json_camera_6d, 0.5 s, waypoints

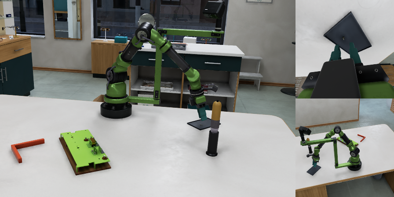R 276 91 1583, 26 90 34, -14 -31 94, 27. Camera 612, 4 -95 -31
{"arm": {"position": [0.276, 0.091, 1.583], "rotation": [-0.956, 0.290, -0.042, -0.136, -0.313, 0.940], "gripper": 0.027}}

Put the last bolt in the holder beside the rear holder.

{"arm": {"position": [0.267, 0.090, 1.581], "rotation": [-0.651, 0.744, 0.151, -0.143, -0.316, 0.938], "gripper": 0.027}}
